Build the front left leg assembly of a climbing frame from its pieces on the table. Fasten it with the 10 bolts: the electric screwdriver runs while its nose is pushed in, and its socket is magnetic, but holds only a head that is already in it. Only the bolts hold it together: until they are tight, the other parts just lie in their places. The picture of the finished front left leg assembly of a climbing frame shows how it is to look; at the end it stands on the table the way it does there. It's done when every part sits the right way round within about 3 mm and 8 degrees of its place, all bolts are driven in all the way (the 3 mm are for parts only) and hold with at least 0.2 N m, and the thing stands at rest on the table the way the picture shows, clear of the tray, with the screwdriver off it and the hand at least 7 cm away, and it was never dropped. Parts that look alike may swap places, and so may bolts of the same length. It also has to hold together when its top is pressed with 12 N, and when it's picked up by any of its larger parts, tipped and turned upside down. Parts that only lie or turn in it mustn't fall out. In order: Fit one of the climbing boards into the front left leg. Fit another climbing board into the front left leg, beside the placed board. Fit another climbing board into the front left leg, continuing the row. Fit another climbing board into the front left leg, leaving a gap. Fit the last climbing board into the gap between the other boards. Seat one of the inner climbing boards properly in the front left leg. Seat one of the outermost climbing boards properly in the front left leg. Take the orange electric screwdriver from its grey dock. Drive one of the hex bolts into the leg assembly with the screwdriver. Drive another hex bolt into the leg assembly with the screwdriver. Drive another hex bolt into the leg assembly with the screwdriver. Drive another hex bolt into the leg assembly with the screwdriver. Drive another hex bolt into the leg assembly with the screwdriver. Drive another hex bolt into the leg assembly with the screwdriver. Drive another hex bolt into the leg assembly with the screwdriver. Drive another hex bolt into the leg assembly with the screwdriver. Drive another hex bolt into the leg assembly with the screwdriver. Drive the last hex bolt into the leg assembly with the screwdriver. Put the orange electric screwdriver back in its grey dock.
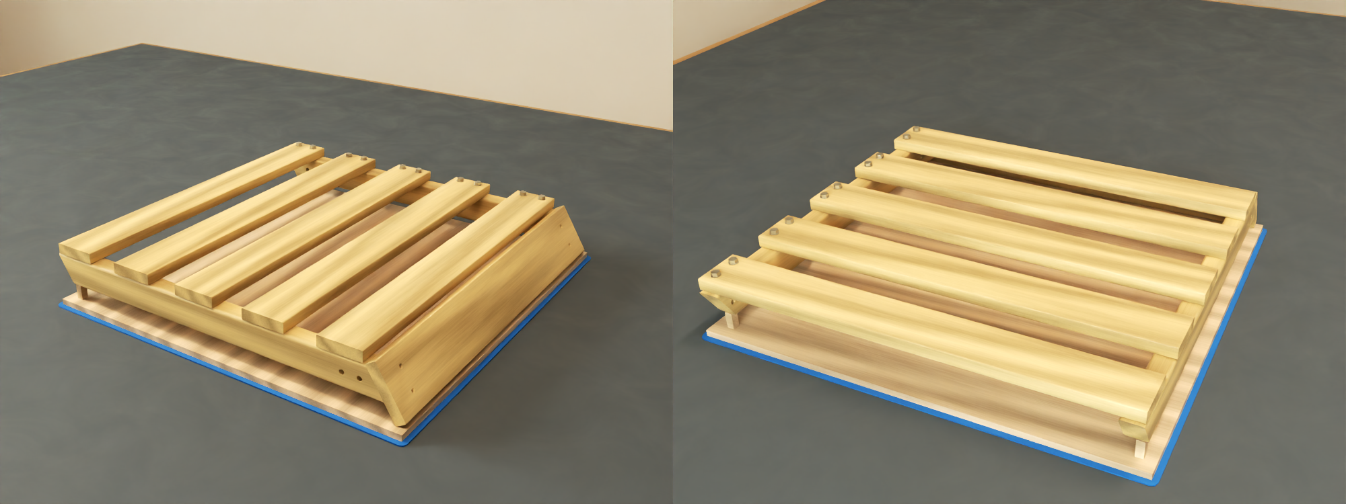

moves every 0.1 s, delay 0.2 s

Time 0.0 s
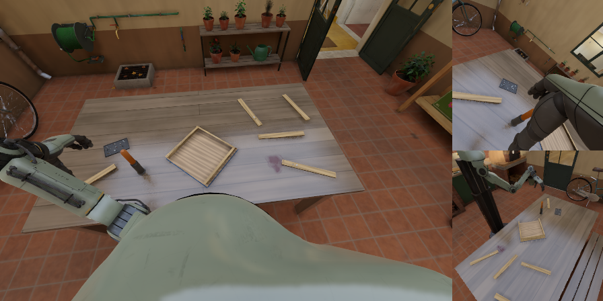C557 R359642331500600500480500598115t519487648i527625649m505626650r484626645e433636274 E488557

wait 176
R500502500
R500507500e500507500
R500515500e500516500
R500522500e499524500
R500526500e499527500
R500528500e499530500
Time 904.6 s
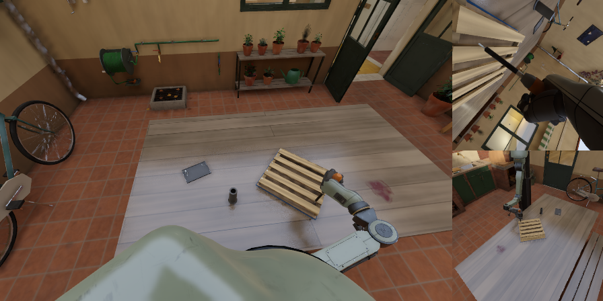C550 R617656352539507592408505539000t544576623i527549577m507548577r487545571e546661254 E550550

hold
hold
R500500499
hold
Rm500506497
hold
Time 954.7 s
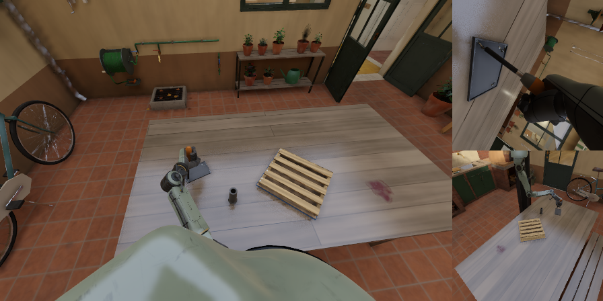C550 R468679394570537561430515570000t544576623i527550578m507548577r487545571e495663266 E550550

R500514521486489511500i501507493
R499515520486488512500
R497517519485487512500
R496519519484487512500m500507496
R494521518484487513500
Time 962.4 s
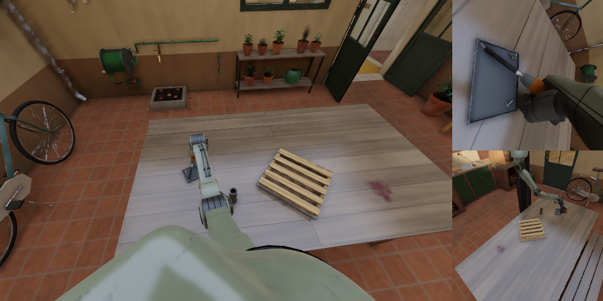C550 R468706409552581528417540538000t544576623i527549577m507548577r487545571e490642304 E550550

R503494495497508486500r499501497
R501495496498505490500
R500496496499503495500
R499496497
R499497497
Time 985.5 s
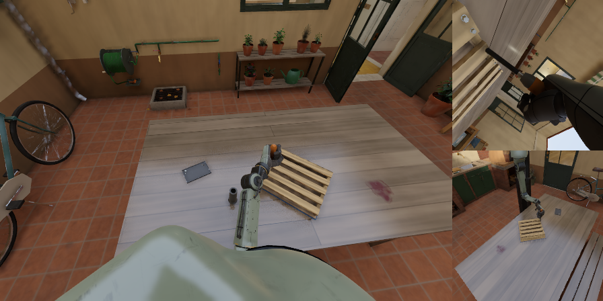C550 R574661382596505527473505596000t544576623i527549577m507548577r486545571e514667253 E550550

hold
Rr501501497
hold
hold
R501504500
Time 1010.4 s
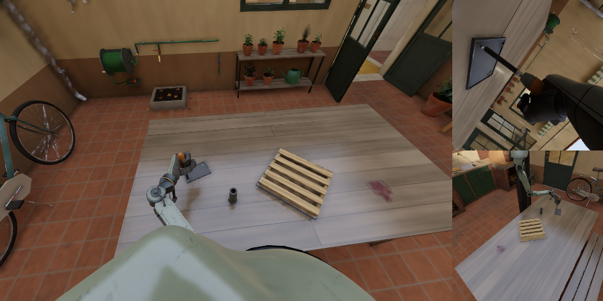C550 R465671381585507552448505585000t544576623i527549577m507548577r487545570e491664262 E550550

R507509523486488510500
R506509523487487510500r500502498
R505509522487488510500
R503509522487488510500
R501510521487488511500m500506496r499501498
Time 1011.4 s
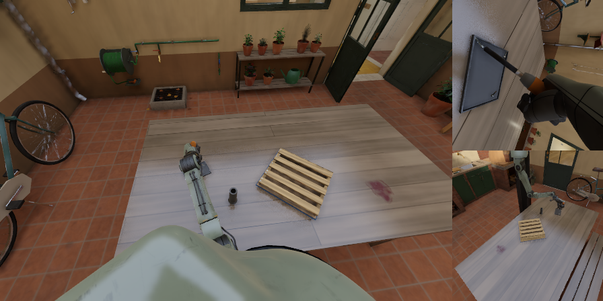C550 R466688405547561564414517548000t544576623i527549577m507548577r486545571e497660277 E550550

R491520517484486511500
R490520515484486512500m501507497
R490519513485487511500
R491518510487489509500
R492515507490491508500r500502498
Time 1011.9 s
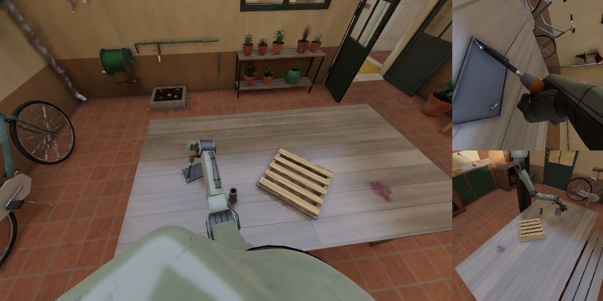C550 R460699413521582554403510523000t544576623i527549577m507548577r486545571e499652293 E550550

R494511504493494506500
R497507501
R499504499m499506496
R499502498499500501500
R499501499
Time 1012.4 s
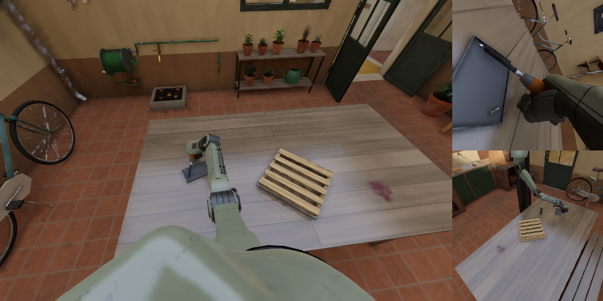C550 R456707415508589544401503511000t544576623i527549577m508549577r486545571e499642306 E550550

Rr501501498
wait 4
Rr500501497
hold
Rr499501497
hold
hold
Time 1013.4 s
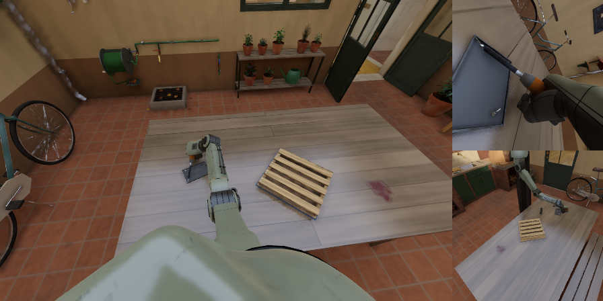C550 R456707415507590544401503511000t544576623i527549577m507548577r486545571e499642307 E550550

hold
hold
Rr500502498
hold
hold
hold
hold
hold
Rm501507496
hold
hold
hold
hold
Rm499506496
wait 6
Ri500508494m500507496
hold
hold
hold
Ri501507493
hold
hold
hold
hold
Rr501501497
hold
hold
hold
Rr500501497
hold
R500499499r499501498
R499499498
R499499497
R500500496
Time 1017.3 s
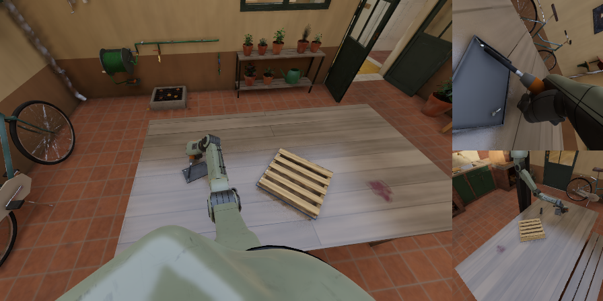C550 R456707415507590544401502511000t544576623i527549577m507548577r487545571e499642306 E550550

R500501496
R500502497
R500501499
R500501498
hold
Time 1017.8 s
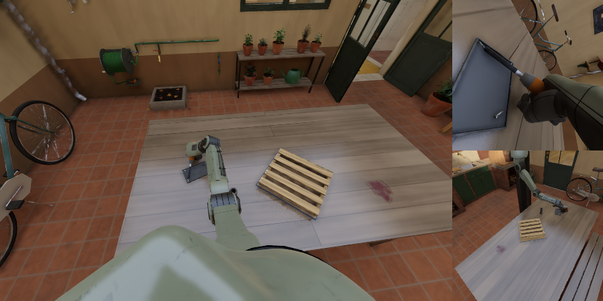C550 R456708414507590544401502511000t544576623i527549577m507548577r486545571e499643305 E550550

R500500498
R499500497
Ri501507493
hold
R499499497
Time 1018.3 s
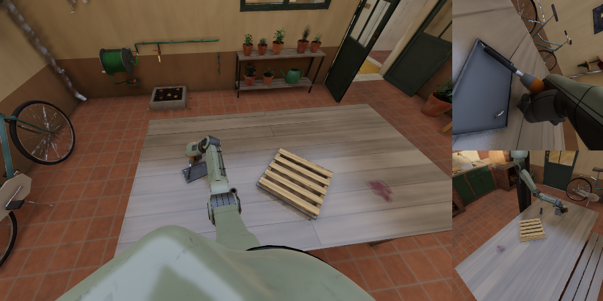C550 R456708413507590543401502511000t544576623i527549577m507548577r486545571e499643305 E550550

R499498497
R500497497r501501498
R500497497
R499497498
R499497498
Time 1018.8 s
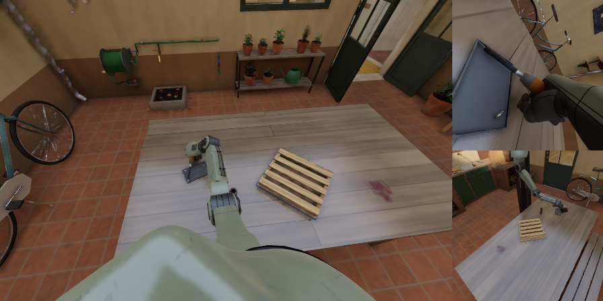C550 R456707413507590543401502511000t544576623i527549577m507548577r487545571e500644304 E550550

Rm501506496
R500497499
R500497500
R500495502r499501497
R501493505m500507496
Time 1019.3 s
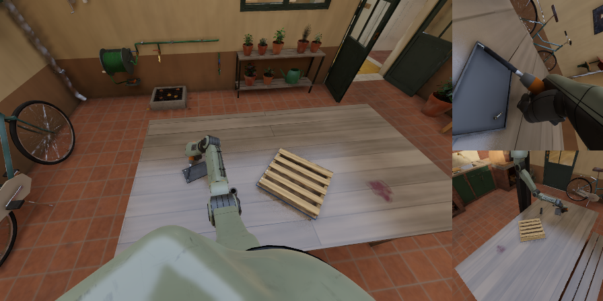C550 R456707413507590544401503511000t544576623i527549577m508548577r487545571e500644304 E550550

R501491506
R501492505m499507496r500502498
R501494504
hold
hold
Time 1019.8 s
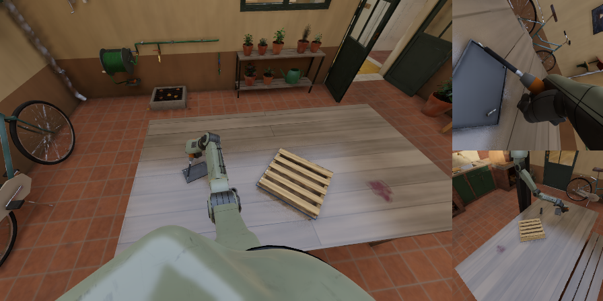C550 R456703415507590544401503511000t544576623i527549577m507548577r487545571e499642306 E550550

hold
R500498499
hold
hold
hold
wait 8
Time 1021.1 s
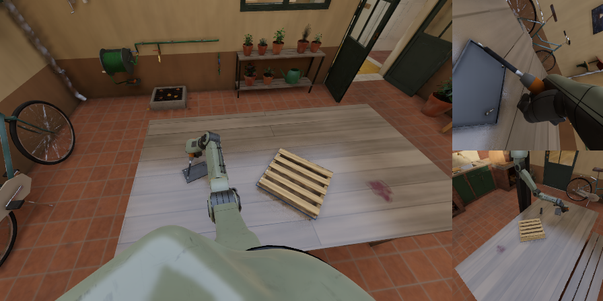C550 R456703416507590544401503511000t544576623i527549577m507548577r487545571e500642307 E550550

hold
hold
hold
hold
hold
hold
Ri500507493
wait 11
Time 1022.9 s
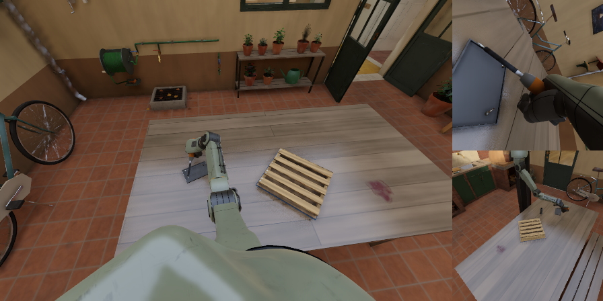C550 R456703416507590544401503511000t544576623i527549577m507548577r487545571e500642307 E550550

Ri501507493
hold
Rm501507496
hold
hold
hold
hold
Rm499507496
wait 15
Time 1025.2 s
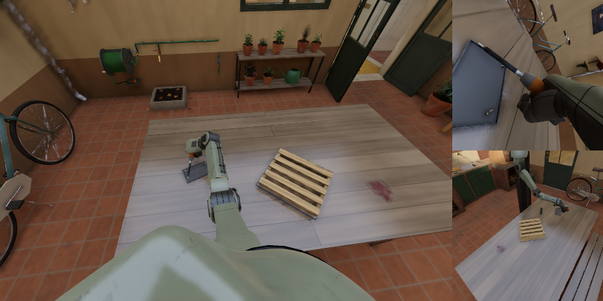C550 R456703416507590544401503511000t544576623i527549577m508548577r486545570e500642307 E550550

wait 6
Rr499501497
hold
Rm501507496
hold
hold
Ri501507492
Rm500507496r500502498
R503498500500500499500
R508496500501501499500m499507496
R515493499502503498500r501502498
R525489498504506496500i501507493
R533484498506508494500
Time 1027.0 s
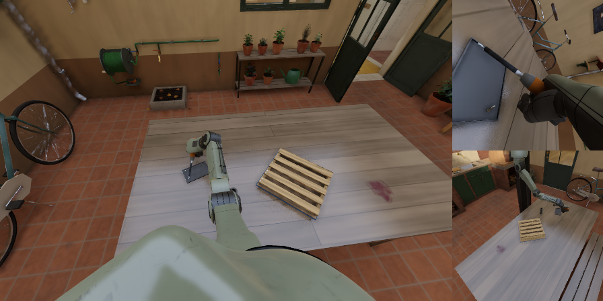C550 R460702416510588546401504513000t544576623i527549577m507548577r486545571e501644305 E550550

R540480496507509493500
R544478495507510493500
R545478494507511493500
R545478494508511492500r499501498
R545478495508510492500i500507493
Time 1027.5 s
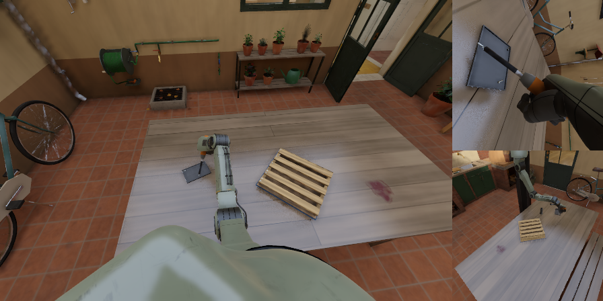C550 R482691415528579554406513531000t544576623i527549577m507548577r487545571e506653293 E550550

R544478495508511492500
R544479494508511492500
R544480492508511491500
R545480492508511491500
R546479492509511492500
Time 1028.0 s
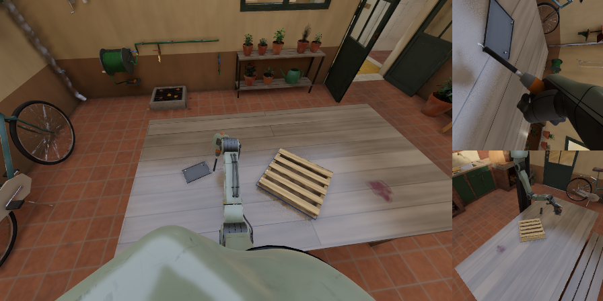C550 R508679412550564558416519551000t544576623i527549577m507548577r486545571e510658283 E550550

R546480490509512492500
R545481490509512491500
R545481491509512491500
R545482491509512491500
R546482490509512491500r501501498
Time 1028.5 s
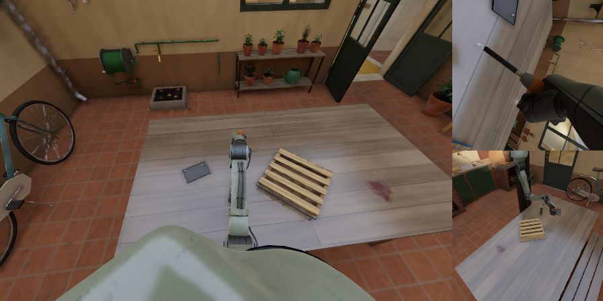C550 R532668407569547555430520569000t544576623i527549577m507548577r486545571e513661276 E550550

R545483489509512491500
R545483488509513491500
R545483487510513491500i501507493m501507496
R546485486510513491500r500501497
R544488487510512491500
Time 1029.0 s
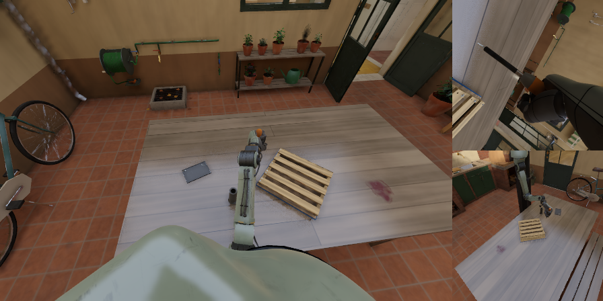C550 R558658401586526544451516586000t544576623i527549577m507548577r487545571e515663270 E550550

R540491489509511491500
R532496491507510493500
R522501494505507495500m499507496
R513505496503504497500r499502498
R505507498
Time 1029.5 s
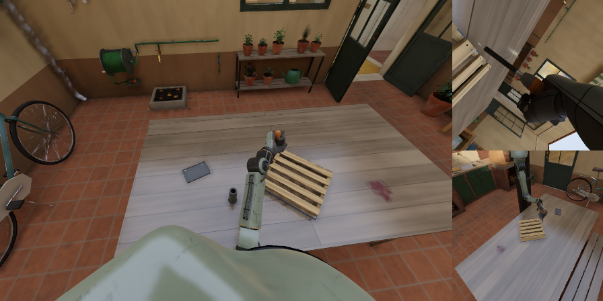C550 R580652395596506528471507596000t544576623i527549577m508548577r487545570e517664267 E550550

R501506499
R500504500
Ri501508494
hold
R500500500501500501500
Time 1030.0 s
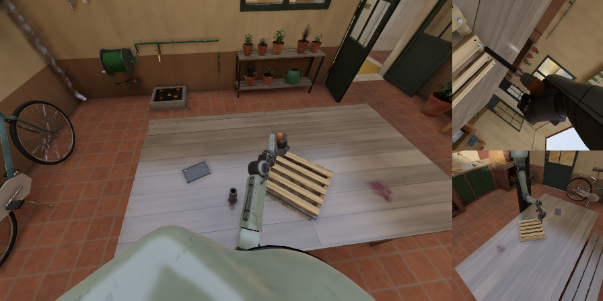C550 R582655394596503526474506596000t544576623i527549577m507548577r486545571e518664266 E550550

hold
hold
R499499499
hold
hold
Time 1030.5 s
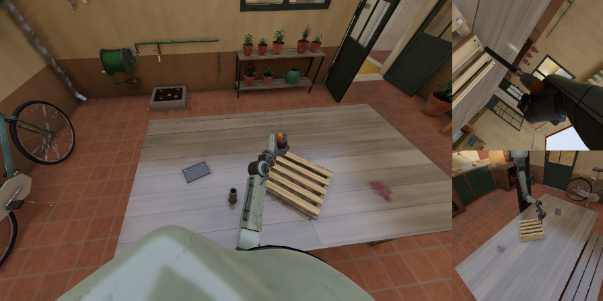C550 R582655394596503526474505596000t544576623i527549577m507548577r486545571e518665266 E550550

Rr500501498
hold
Ri500507493
hold
hold
hold
Rr501501497
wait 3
Ri501507493m501507497
Rr500501498
hold
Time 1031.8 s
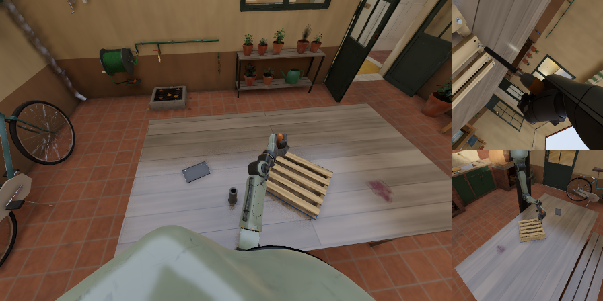C550 R582655394596503526474505596000t544576623i527549577m507548577r487545571e517665266 E550550

Rm500507496r499501498
hold
hold
hold
Rm499507496r500502498
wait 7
Rr500501497
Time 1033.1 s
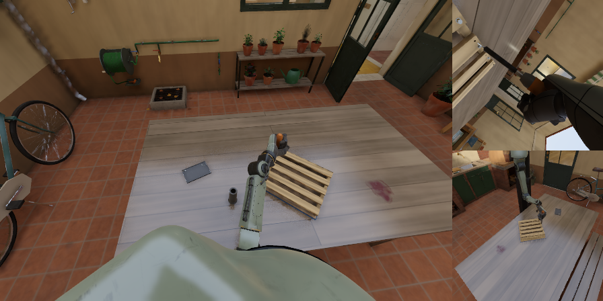C550 R582655394596503526474505596000t544576623i527549577m507548577r487545571e517665266 E550550

hold
hold
hold
hold
hold
hold
Rm500507496
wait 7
R500501500
R500502501
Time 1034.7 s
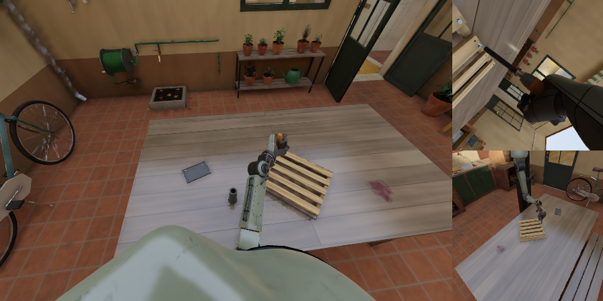C550 R582655394596503526474505596000t544576623i527549577m507548577r487545571e517665266 E550550

R501502500
R500501500
R500502500
R500502500
hold
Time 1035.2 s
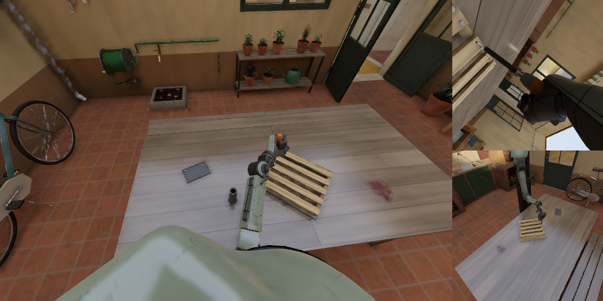C550 R582657394596503526474505596000t544576623i527549577m507548577r487545571e517665266 E550550

R500501499
R500501500
hold
Rm501507495r500502498
hold
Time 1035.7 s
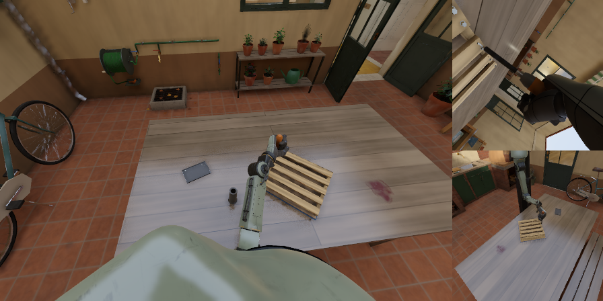C550 R582657394596503526474505596000t544576623i527549577m507548577r487545571e518665266 E550550

R500501499
R500501498
R501501498m500507496
R502501499
R502501501
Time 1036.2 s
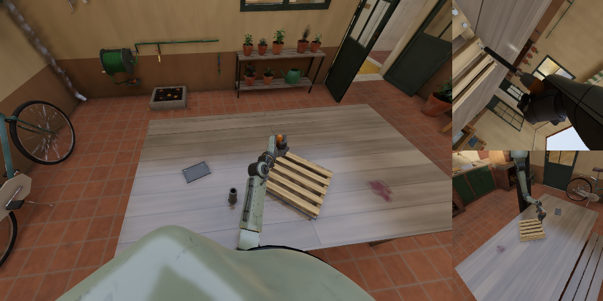C550 R582657394596504526474505596000t544576623i527549577m508548577r487545571e518665266 E550550

R501501502m499507496
R500500502
R498500501
R498500500
R498500498
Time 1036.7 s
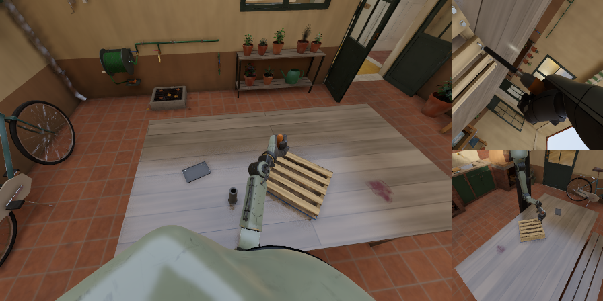C550 R583657394596504526474505596000t544576623i527549577m507548577r487545571e518664266 E550550

R500501497
R502501497
R503498499
R503498501r500501497
R501499502
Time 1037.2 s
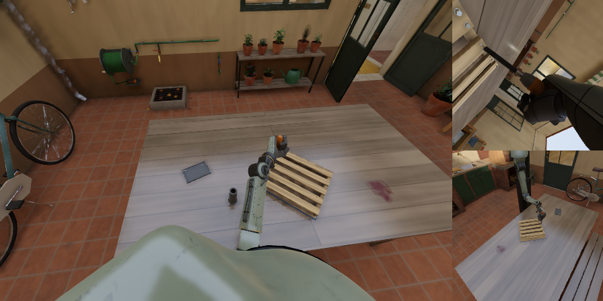C550 R583658393596504526474505596000t544576623i527549577m507548577r487545571e518665265 E550550

R498500501
hold
hold
Ri500508494
hold
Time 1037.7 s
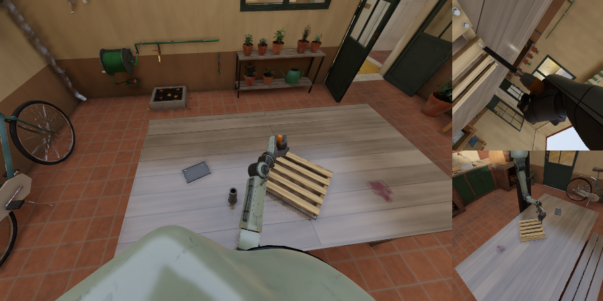C550 R583658394596504526474505596000t544576623i527549577m507548577r487545571e518665265 E550550

hold
hold
Rm501507496
hold
Ri501507493
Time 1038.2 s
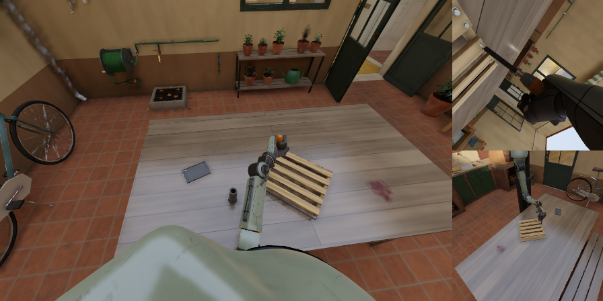C550 R583658394596503526474505596000t544576623i527549577m507548577r487545571e518665265 E550550

Rr499501498
Rm500507496
hold
hold
hold
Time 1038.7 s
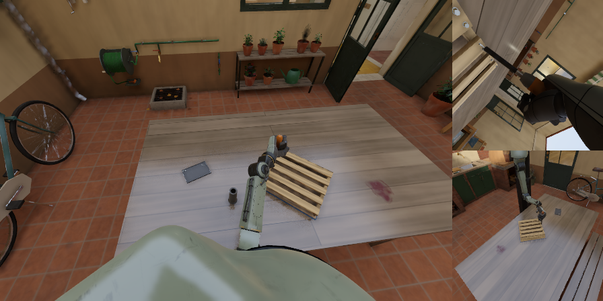C550 R583658394596503526474505596000t544576623i527549577m508548577r486545571e518665265 E550550

Rm499507496r500501498
hold
hold
Rr501501498
hold
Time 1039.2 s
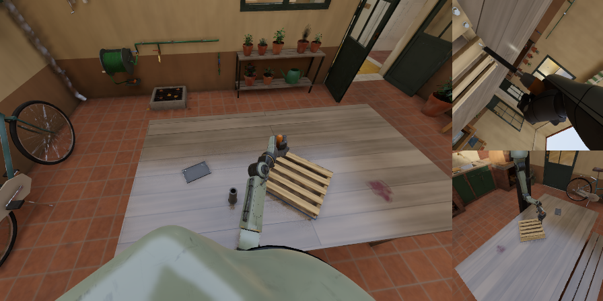C550 R583658394596503526474505596000t544576623i527549577m507548577r486545571e518665265 E550550

hold
Ri501507493
R500501500
R500502500m500507496
R499503500
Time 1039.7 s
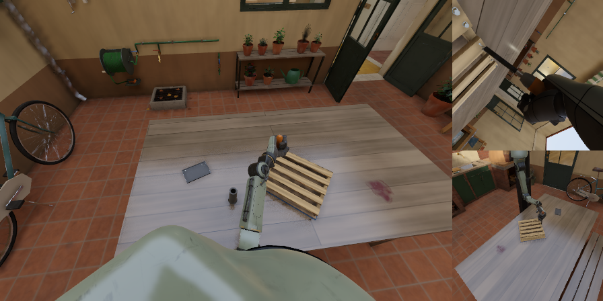C550 R583658394596503526474505596000t544576623i527549577m507548577r487545571e518665265 E550550

R499503500
hold
R499500500r499501497
R500500500
hold
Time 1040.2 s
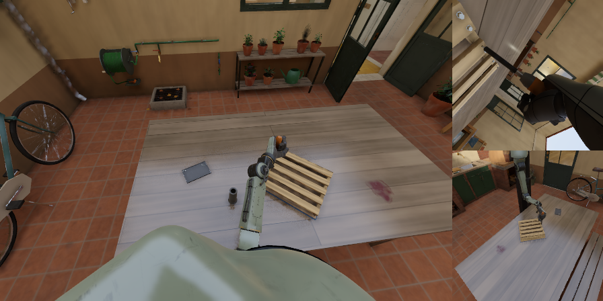C550 R582659394596503526474505596000t544576623i527549577m507548577r487545571e517665265 E550550

R501500500
R501500501
hold
R500500500
R500501499
